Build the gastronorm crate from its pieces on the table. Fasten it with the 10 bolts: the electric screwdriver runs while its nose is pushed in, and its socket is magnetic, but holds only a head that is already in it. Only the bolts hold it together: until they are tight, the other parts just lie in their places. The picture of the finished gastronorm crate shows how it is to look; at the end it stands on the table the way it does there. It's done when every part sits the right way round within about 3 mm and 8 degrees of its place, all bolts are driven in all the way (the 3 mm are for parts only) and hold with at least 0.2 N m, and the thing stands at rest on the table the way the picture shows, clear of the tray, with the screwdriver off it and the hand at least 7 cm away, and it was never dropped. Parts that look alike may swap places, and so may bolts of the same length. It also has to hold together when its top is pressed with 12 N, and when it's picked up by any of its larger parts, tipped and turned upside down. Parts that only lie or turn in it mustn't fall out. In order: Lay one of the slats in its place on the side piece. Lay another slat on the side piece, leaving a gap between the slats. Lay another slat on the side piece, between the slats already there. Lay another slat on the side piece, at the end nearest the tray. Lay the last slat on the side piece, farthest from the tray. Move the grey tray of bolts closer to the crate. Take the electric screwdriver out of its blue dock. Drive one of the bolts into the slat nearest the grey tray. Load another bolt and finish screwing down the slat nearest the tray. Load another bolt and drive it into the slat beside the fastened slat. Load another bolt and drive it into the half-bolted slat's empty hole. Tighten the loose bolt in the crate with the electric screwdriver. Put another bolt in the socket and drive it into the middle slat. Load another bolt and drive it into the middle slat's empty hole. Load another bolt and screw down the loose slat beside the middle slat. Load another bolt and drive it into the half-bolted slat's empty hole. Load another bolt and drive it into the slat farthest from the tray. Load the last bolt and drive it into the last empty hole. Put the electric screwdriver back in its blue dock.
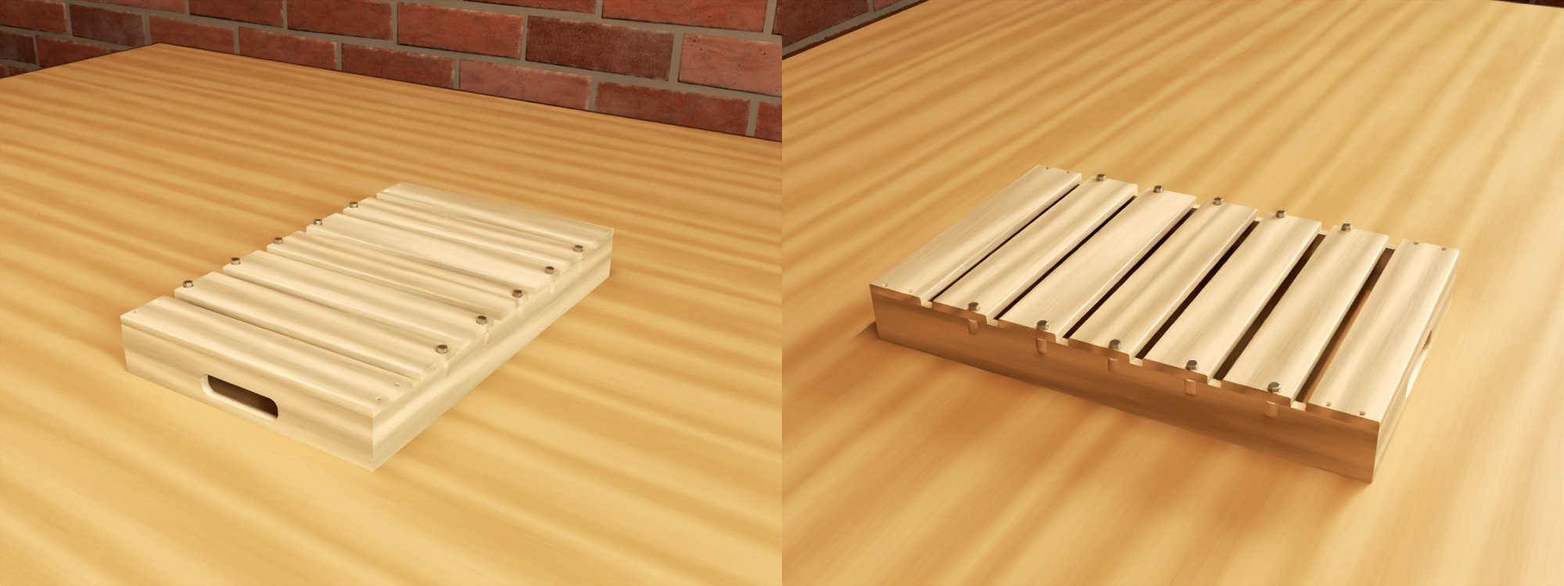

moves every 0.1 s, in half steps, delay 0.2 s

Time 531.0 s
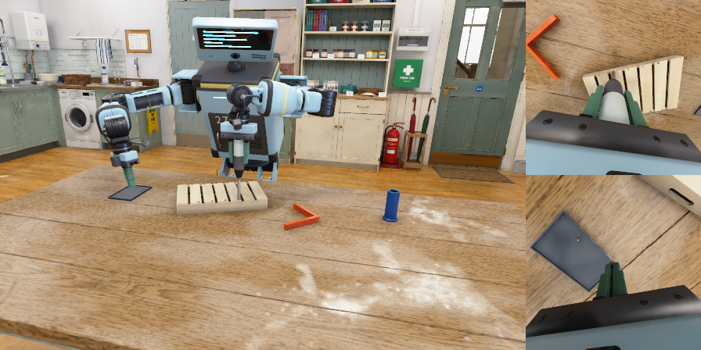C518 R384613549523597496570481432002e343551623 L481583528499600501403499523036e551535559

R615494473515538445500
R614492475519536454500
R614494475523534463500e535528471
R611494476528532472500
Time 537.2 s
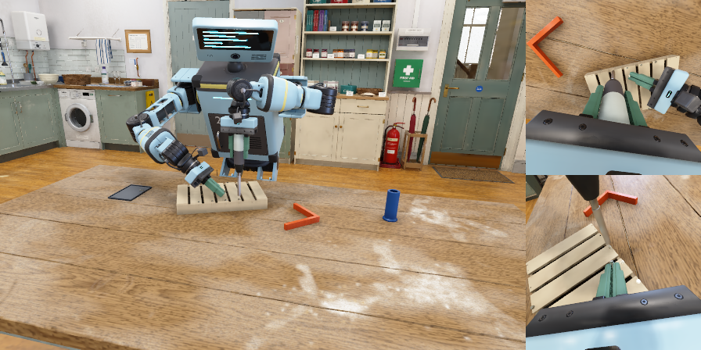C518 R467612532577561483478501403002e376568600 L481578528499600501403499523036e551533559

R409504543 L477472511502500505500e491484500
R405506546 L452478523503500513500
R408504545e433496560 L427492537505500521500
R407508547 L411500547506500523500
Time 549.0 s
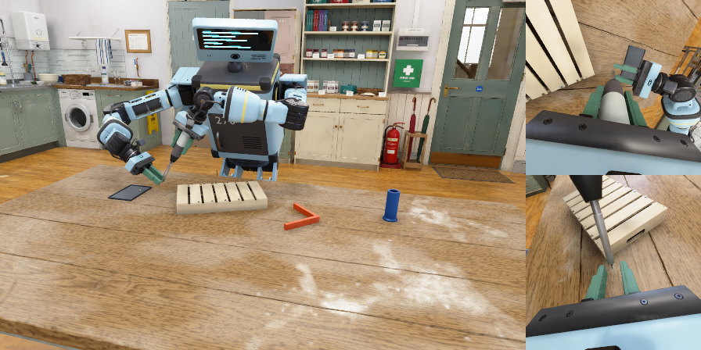C518 R406613561577561483478501403025e336563641 L423580556450586513416449519036e526546558

R475488510485480530500 L555472515497500487500
R480500508475464545500 L575478525495500479500e539460498
R483504507471454553500 L588484529493500474500
R484504505473448554500 L596486533494500472500
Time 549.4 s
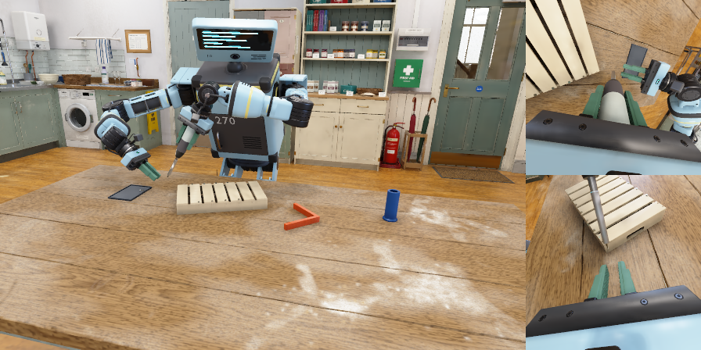C518 R401610563572568484484493401012e335559643 L430575557454588512414452520036e531543557

R486506506476444548500 L596486535495500470500
R487504504478442543500 L596486535495500470500
R485504503480440539500e509480473 L596486535495500470500e543464508
R487504504483438534500 L593488534496500473500
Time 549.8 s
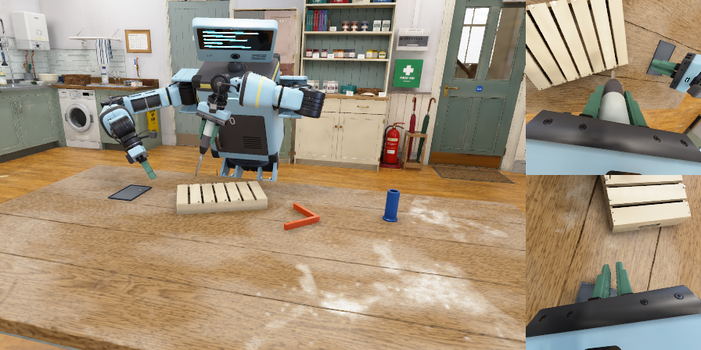C518 R397611564547588491528475407011e336555638 L450572564472596507407472522036e541535558

R488504505487438529500 L582488528495500475500
R490504506489436526500 L568492525497500480500
R488502505490436524500 L547492517498500486500
R490502506492436521500 L530494511498500490500
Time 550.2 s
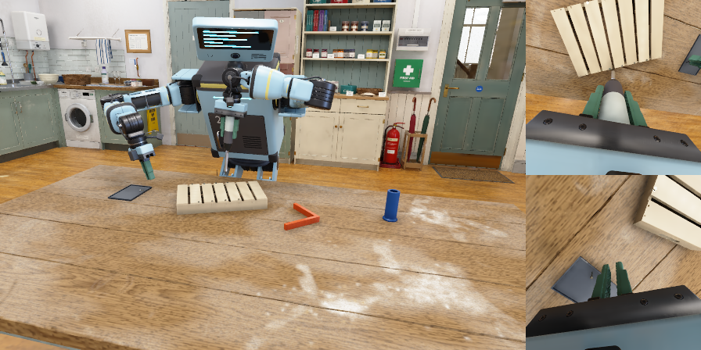C518 R394612565526597495572478435011e338552632 L470570571492600502403492522036e549528559

R493504505494434517500e505488485
R491504504495434513500 L504498502
R491502504496434512500
R491502504496434512500
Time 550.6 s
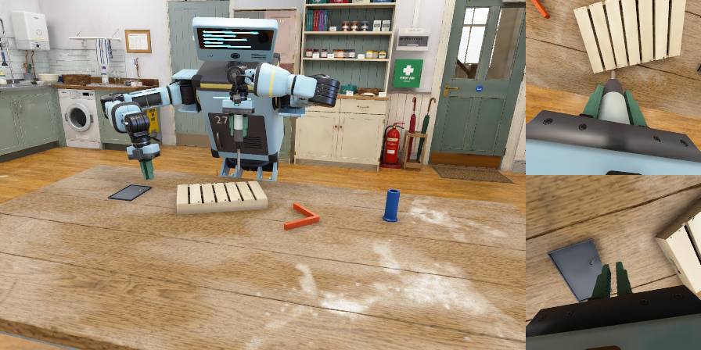C518 R392612566512599498597488479011e339550629 L477569574499600501403499523036e552527560

R493504505497434510500
R493504505498434508500
R493504505499434506500e501490498
R493502505500434504500
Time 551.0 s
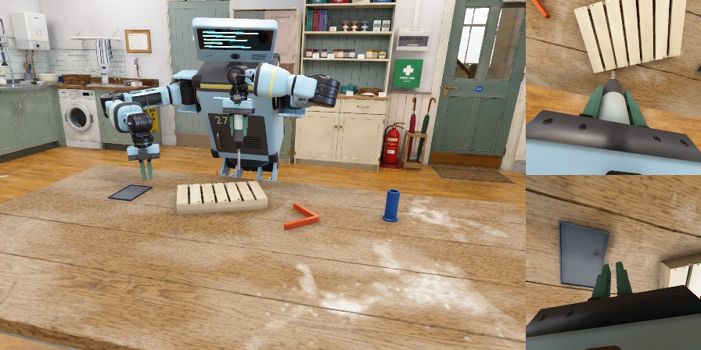C518 R390613567504600499596496529011e340550628 L477569574499600501403499523036e552527560

R493502505500434504500
R493504505501434503500
R493502505499434502500
R495504506499434502500
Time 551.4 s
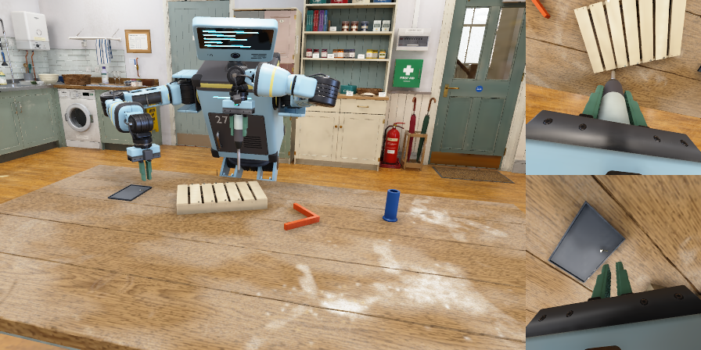C518 R388614568501600500570500571011e340548628 L477569574499600501403499523036e552526560

R495504506500434500500e496492503
R494502504500434500500
R494502504500434500500
R493502505500434500500
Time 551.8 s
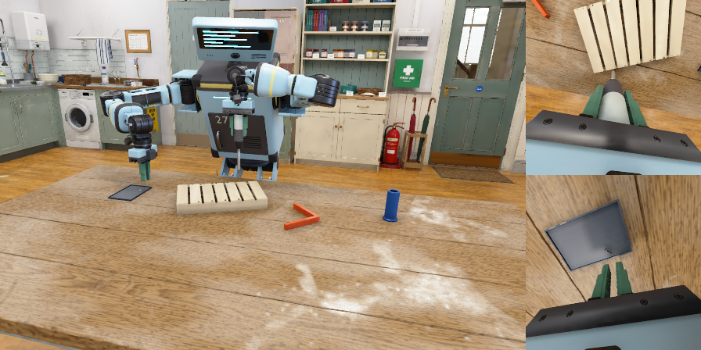C518 R387614569500600500527500596011e339548629 L477569574499600501403499523036e552527560

R495504506500434500500
R495504506499436502500
R496502504499442502500e498492504
R496502503500452500500
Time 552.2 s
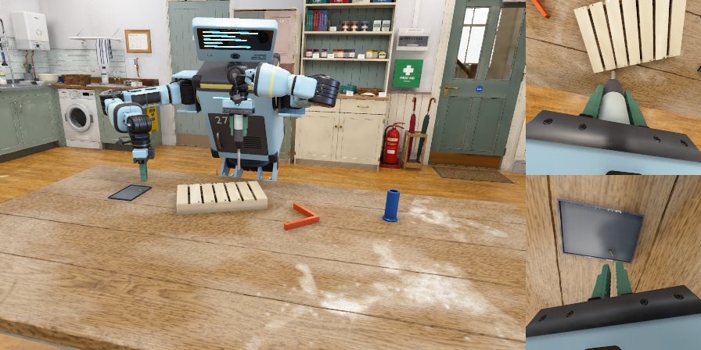C518 R386615570500600500478500597011e338547630 L477569574499600501403499523036e552527560

R497500501500464500500
R496502503500476500500
hold
hold
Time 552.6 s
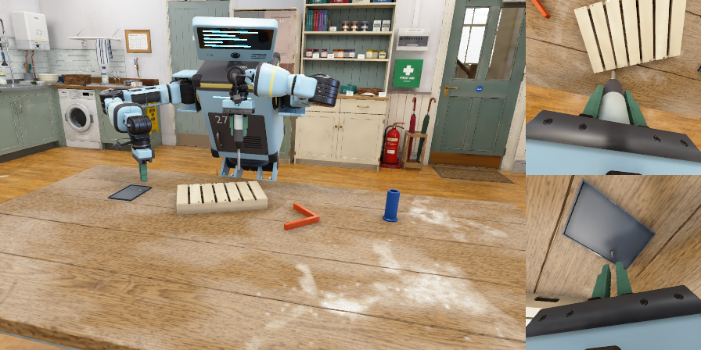C518 R385615571499600500444500583011e338547631 L477569574499600501403499523036e552526560

hold
hold
hold
hold
hold
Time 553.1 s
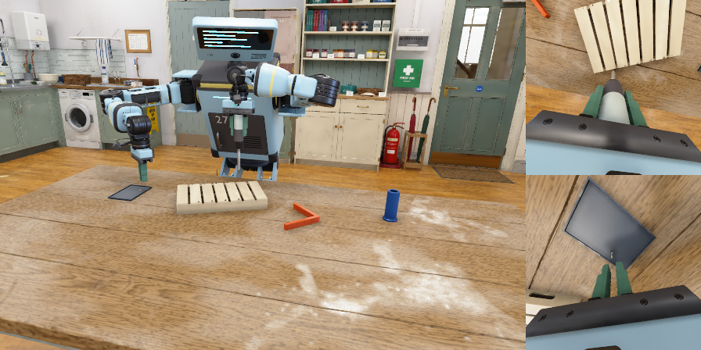C518 R385615571499600499440500580011e338547631 L477569574499600501403499523036e552526560

hold
hold
hold
hold
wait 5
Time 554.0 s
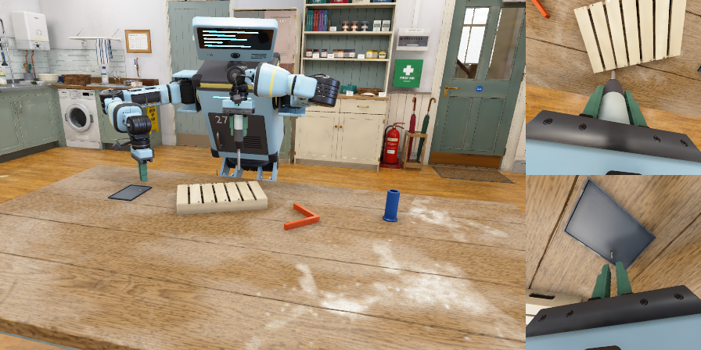C518 R385615571499600499440500580011e338547631 L477569574499600501403499523036e552526560

hold
hold
hold
hold
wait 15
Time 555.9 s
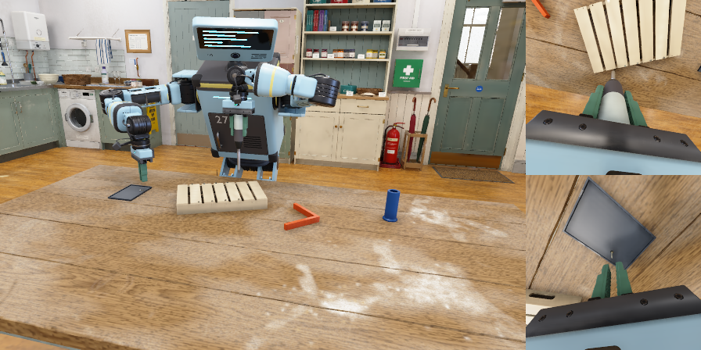C518 R385615571499600499440500580011e338547631 L477569574499600501403499523036e552526560

hold
hold
hold
hold
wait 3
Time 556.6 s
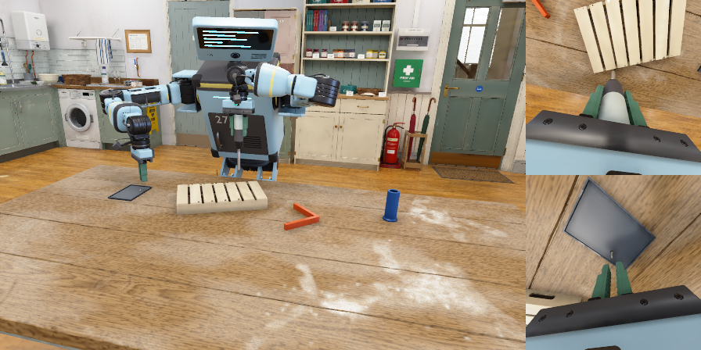C518 R385615571499600499440500580011e338547631 L477569574499600501403499523036e552526560

hold
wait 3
R496506498 L500504500
R488520492500498500500 L500520500
R484530487 L500532500
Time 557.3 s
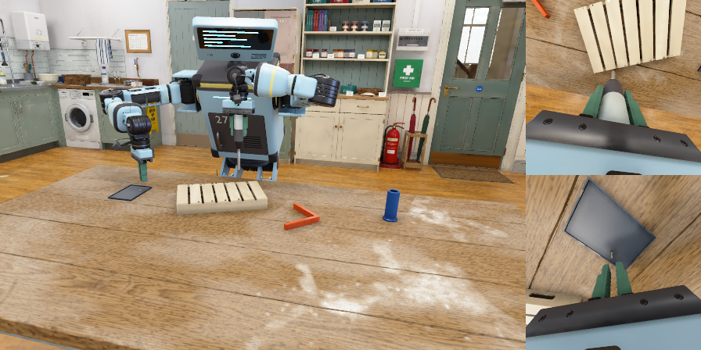C518 R385615571500600499440500580011e338547631 L477569574499600501403499523036e552526560

R486530488 L500532500
R490526493 L502524501
R496522498500498500500 L502516501
R498516504 L500512500
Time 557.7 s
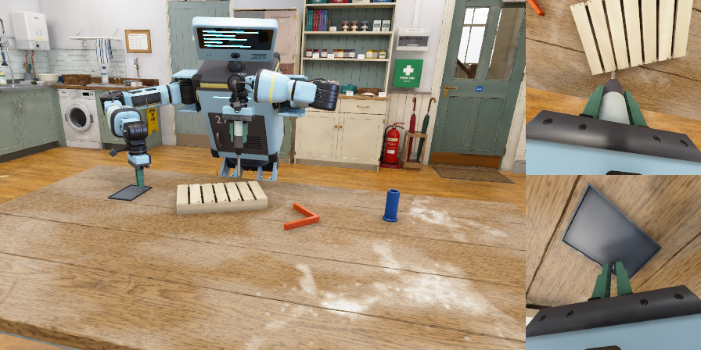C518 R382621569500600500440500580011e338549631 L477576574499600501403499523036e552530560

R494510508500500500500 L498512499
R488504514 L500510500
R486500518
R488494514500502500500
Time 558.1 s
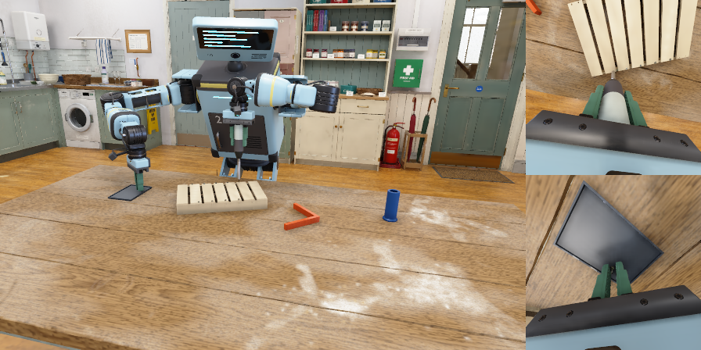C518 R381624570500600500439500579011e338550631 L477579574499600501403499523036e553532560

R495484506500504500500
R502478501500512500500
R505482498500522500500
R505486498500530500500e501492494
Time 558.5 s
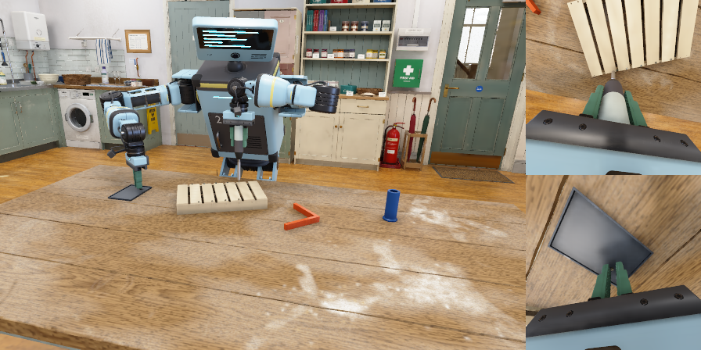C518 R379622572500600500441500581011e336549634 L477579574499600501403499522036e553532560

R506490496500536500500 Le498492499
R508490497500538500500e501496494
R507490499500538500500
R509488496500536500500
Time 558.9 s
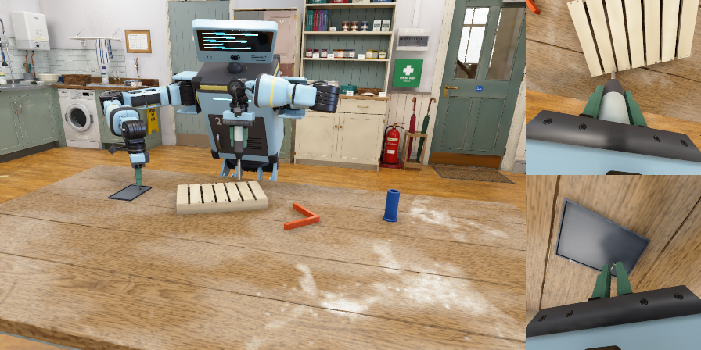C518 R380620572500600500462500593011e336549633 L477580574500600501403499523036e553532560

R508498502503536499500 L499504502501500498500
R508490497500538500500
R507490499500538500500 L500496500
R507490499500536500500
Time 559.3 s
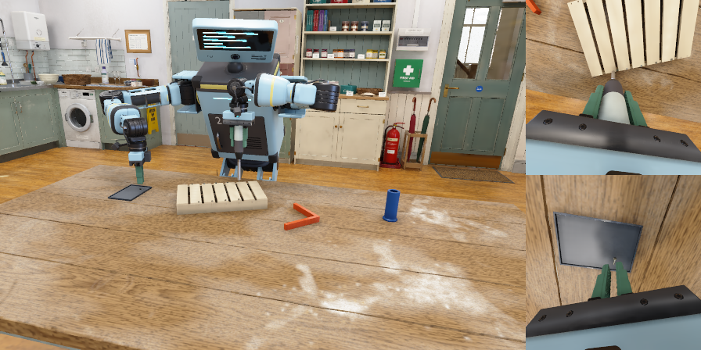C518 R382618571500600500490500599011e337548632 L477580574500600501403500523036e553531560

R506492496500532500500
R506494496500526500500
R503494499500520500500
R502496501500514500500
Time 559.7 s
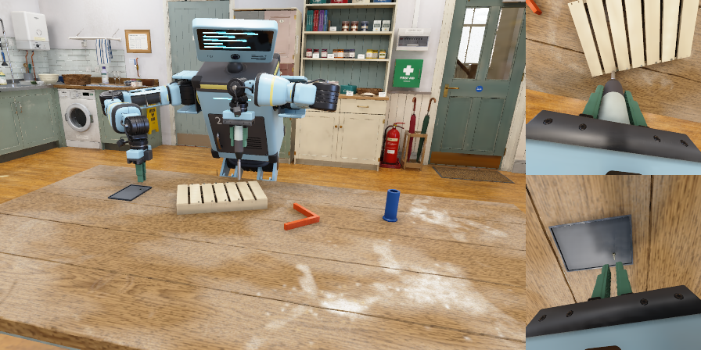C518 R383616571499600500516500599011e337548632 L477579574500600501403500523036e553531560

hold
hold
hold
hold
